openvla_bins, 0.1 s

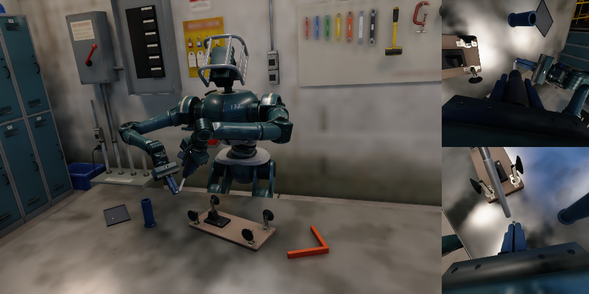R -192 187 1352, 46 86 -20, -77 28 -58, 2. L -126 79 1224, -32 66 68, -61 -69 38, 35. Base. Camera 677, -10 -94 -32

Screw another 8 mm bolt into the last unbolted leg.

128 128 128 128 128 128 1 128 128 129 128 128 128 0 128 128 128
